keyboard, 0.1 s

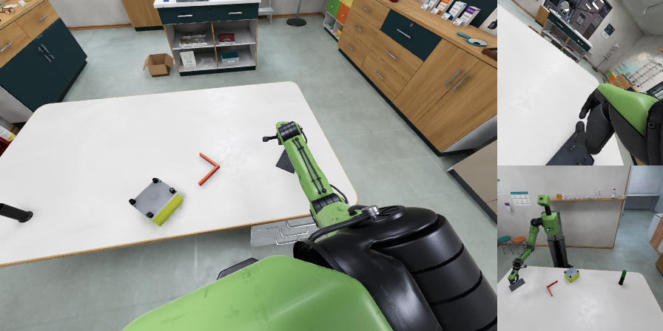R 147 633 574, 9 99 15, 4 -15 99, 0, tips 17 36 106, 19 58 108, 7 44 74, -10 40 66. Base. Head -22 56. Camera 1505, 0 83 56, 100 0 0

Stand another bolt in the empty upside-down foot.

> d13 f10 s2 k1 e3 j2
